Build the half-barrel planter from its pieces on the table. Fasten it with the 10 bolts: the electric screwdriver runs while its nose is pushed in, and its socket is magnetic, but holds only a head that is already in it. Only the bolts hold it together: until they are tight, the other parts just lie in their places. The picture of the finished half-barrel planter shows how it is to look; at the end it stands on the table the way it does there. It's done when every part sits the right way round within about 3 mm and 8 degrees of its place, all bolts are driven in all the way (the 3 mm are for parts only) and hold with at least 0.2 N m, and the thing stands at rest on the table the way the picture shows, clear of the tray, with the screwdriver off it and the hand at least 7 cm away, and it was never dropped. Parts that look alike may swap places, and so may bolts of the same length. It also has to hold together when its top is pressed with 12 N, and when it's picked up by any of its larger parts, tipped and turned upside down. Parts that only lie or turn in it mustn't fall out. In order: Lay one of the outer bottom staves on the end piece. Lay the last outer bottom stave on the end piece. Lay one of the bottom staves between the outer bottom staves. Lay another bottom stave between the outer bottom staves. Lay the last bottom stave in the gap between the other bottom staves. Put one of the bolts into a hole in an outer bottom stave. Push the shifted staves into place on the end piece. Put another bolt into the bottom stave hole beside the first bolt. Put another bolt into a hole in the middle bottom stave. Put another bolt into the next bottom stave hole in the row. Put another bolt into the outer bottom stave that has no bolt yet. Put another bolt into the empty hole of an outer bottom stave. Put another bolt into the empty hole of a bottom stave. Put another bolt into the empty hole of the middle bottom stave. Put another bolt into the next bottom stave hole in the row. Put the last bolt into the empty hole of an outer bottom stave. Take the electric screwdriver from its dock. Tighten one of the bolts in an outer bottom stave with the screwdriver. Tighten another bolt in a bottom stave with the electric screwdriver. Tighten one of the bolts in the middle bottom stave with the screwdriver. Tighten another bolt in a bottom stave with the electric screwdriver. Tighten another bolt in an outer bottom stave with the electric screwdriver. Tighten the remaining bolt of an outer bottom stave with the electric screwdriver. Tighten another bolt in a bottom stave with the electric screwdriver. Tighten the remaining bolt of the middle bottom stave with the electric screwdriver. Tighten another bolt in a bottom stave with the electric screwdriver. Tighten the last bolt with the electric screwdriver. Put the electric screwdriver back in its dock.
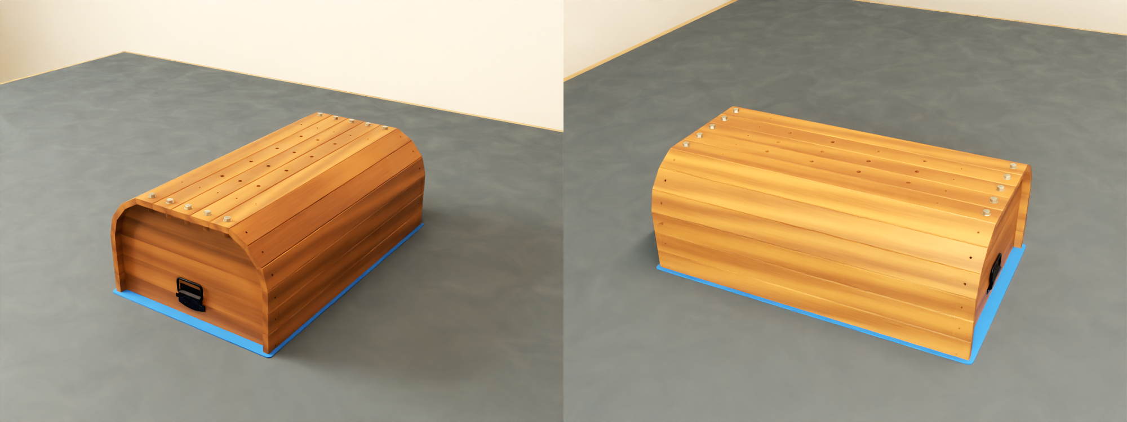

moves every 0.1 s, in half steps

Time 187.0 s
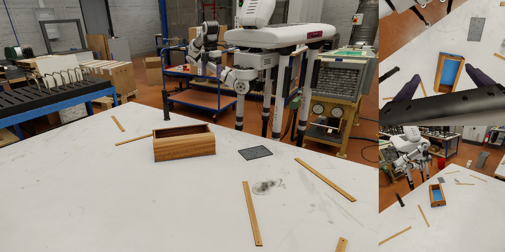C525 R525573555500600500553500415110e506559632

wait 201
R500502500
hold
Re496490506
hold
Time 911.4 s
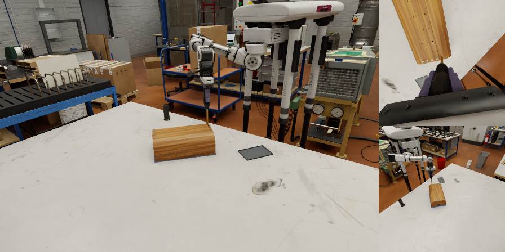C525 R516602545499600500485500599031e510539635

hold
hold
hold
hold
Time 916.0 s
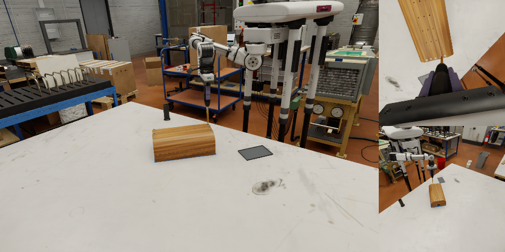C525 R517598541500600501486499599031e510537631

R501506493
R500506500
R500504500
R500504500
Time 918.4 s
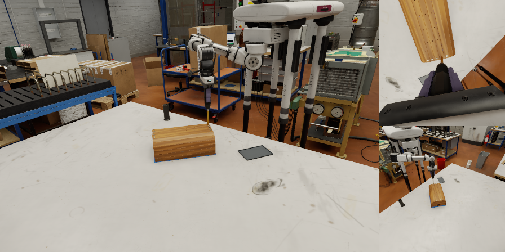C525 R517600540500600500485500599031e509538630

R500498500
R500496500
hold
hold
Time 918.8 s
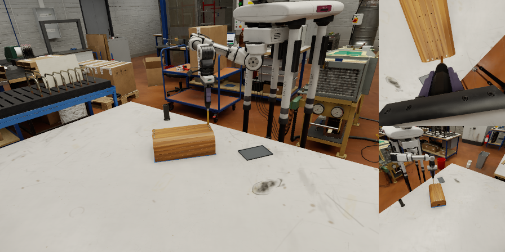C525 R517599540500600500486500599031e509537630

hold
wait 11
R498506501
R498508501
R500510500
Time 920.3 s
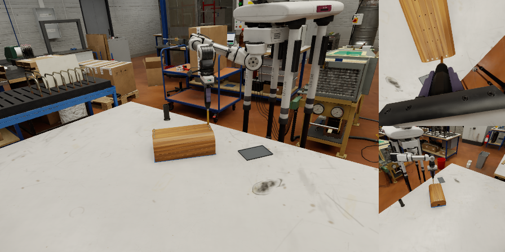C525 R517600540500600500485500599031e509538630

R500510500
hold
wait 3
R498502501
R498496501
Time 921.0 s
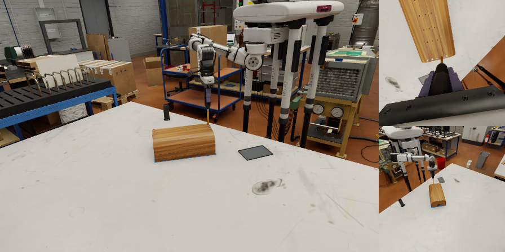C525 R517600540500600500485500599031e509538630

R500496500
hold
hold
hold
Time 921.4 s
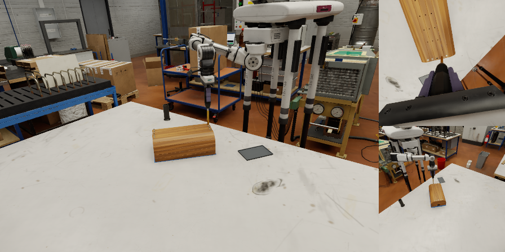C525 R517599540500600500486500599031e509537630

R498502501
R498504501
hold
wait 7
R500500500
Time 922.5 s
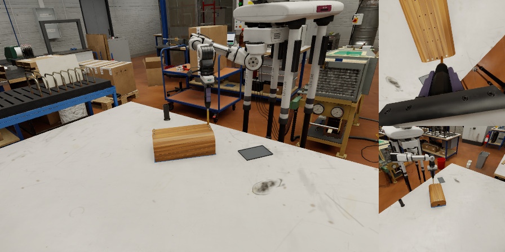C525 R517600540500600500486500599031e509538630

R501492502
R505488502
R512488501
R516492501
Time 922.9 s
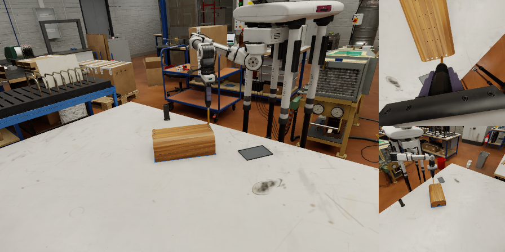C525 R518598540500600500486500599031e510536630

R514494502
R510496502
R505496502
hold
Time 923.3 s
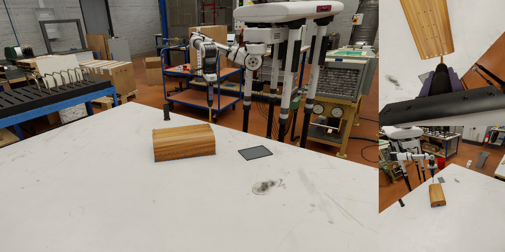C525 R520598541500600500486500599031e510536630

hold
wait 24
R492498497
R482500495
R484504494
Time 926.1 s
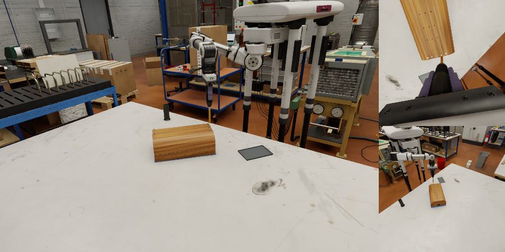C525 R519597540500600500485500599031e510536630

R492506497
R500506500
R501504502
R500504500
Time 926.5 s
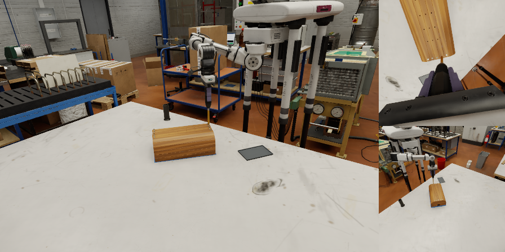C525 R518599540500600500485500599031e509537629

R500504500
R500502500
R500502500
hold
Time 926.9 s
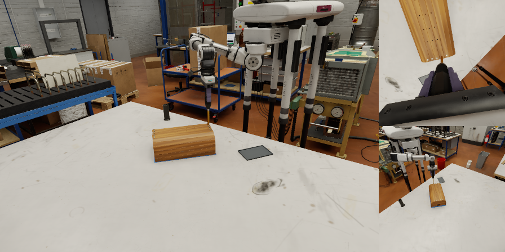C525 R518600540499600500486500599031e509537629

hold
hold
hold
hold
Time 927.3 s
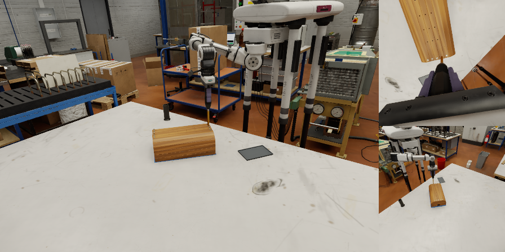C525 R518600540499600501486499599031e509537629

hold
hold
hold
hold
R498498501
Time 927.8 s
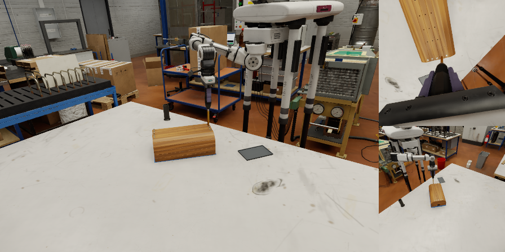C525 R518600540499600501486499599031e509537629

R496496502
hold
Re497508499
R500500500
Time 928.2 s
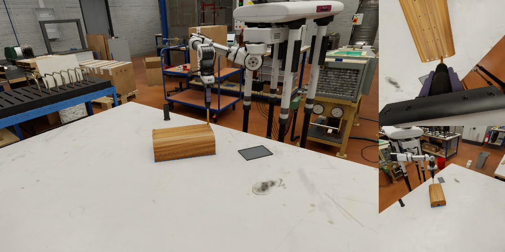C525 R517600540500600500486500599031e509538630

R500502500
R500504500
R500506500
R500510500
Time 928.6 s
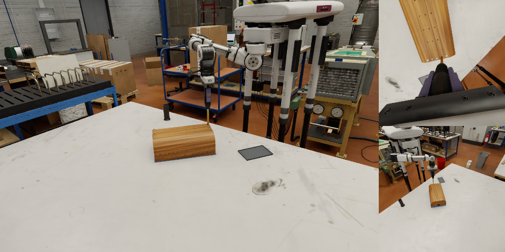C525 R517600540500600500486500599031e509538630

R500510500
R500510500
hold
hold
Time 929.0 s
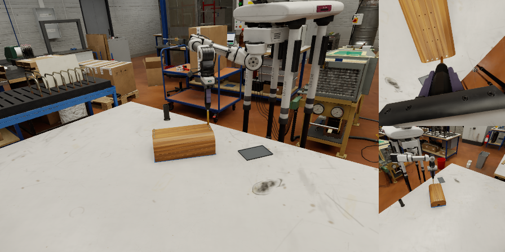C525 R517601540500600500485500599031e509539629

hold
R500508500
hold
hold
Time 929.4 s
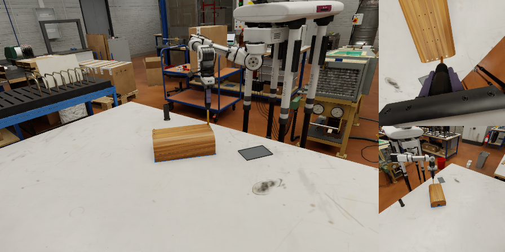C525 R517601540500600500485500599031e509539629

hold
hold
hold
hold
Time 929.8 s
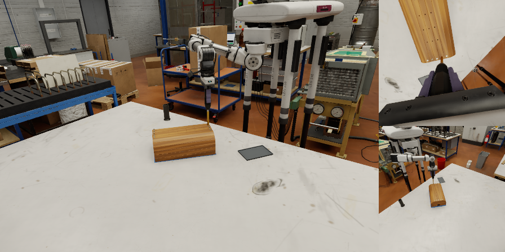C525 R517601540500600500485500599031e509539629

hold
hold
hold
hold
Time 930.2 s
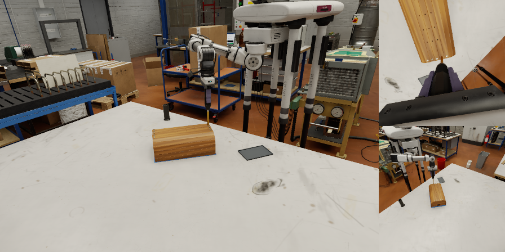C525 R517601540500600500485500599031e509539629

hold
hold
R500508500
hold
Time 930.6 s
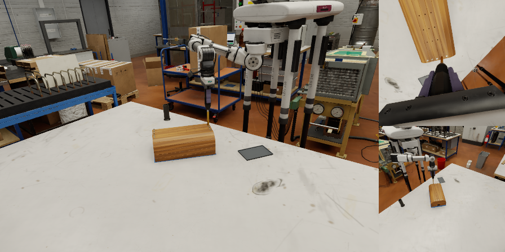C525 R517601540500600500485500599031e509539629

hold
R498508501
hold
hold
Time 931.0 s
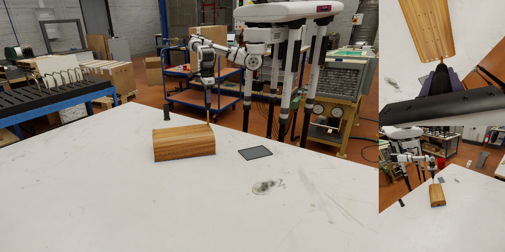C525 R517601540500600500485500599031e509539629

R500508500
hold
hold
hold
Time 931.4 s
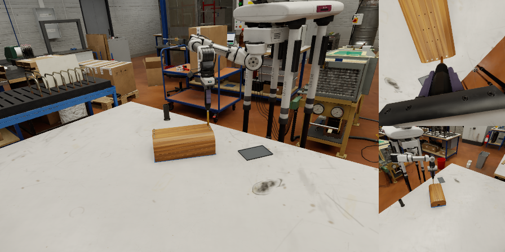C525 R517602540500600500485500599031e509539629

hold
hold
R500508500
hold
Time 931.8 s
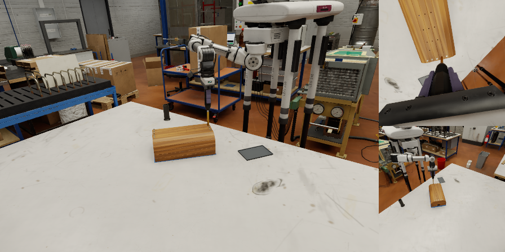C525 R517602540500600500485500599031e509539629

hold
hold
hold
R498508501
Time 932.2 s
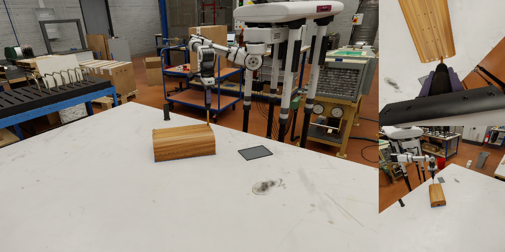C525 R517602540500600500485500599031e509539629

hold
hold
R500508500
hold
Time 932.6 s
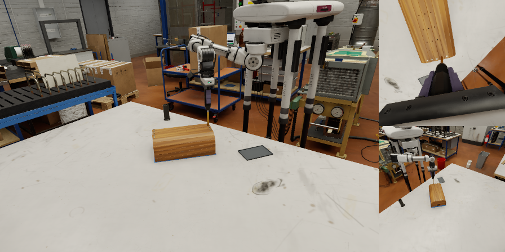C525 R517602540500600500485500599031e509539629

hold
hold
hold
hold
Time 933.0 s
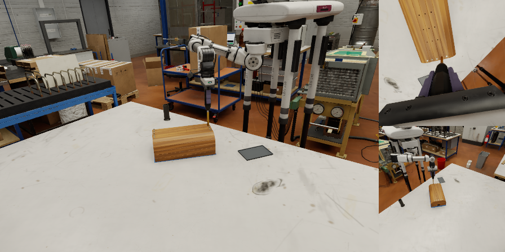C525 R517602540500600500485500599031e509539629

hold
hold
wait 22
R500498500
R500484500
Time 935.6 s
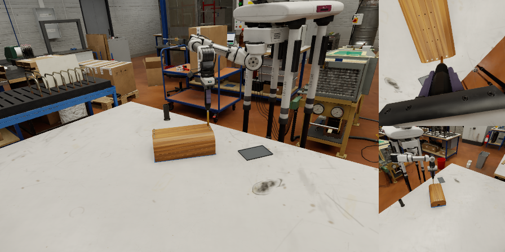C525 R517601540500600500485500599031e509539629

R501478497
R502472490
R505480478
R505492469
